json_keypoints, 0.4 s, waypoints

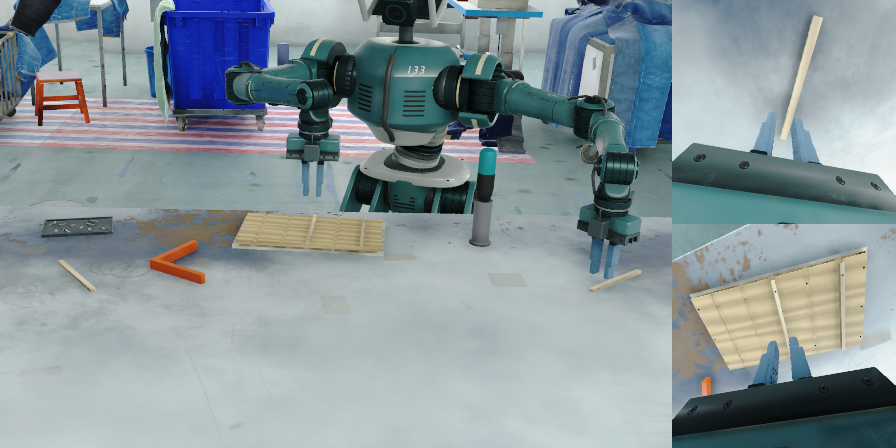R 515 -33 110, 0 0 -100, -32 95 0, 16. L 489 583 34, 0 0 -100, 48 88 0, 22. Base. Camera 2154 696 705, -87 -36 -35, -39 92 3
{"right": {"points": [514.8, -32.4, 229.8, 520.4, -49.8, 109.8, 508.7, -15.5, 109.7]}, "left": {"points": [488.0, 583.1, 153.5, 498.5, 601.1, 33.5, 478.5, 564.3, 33.6]}, "base": [0.0, 0.0, 0.000]}

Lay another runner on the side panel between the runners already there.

{"right": {"points": [515.9, -32.9, 229.8, 520.4, -49.8, 109.7, 508.7, -15.5, 109.9]}, "left": {"points": [497.4, 587.0, 136.6, 509.7, 609.5, 16.5, 484.8, 564.0, 16.7]}, "base": [0.1, 0.0, 0.000]}
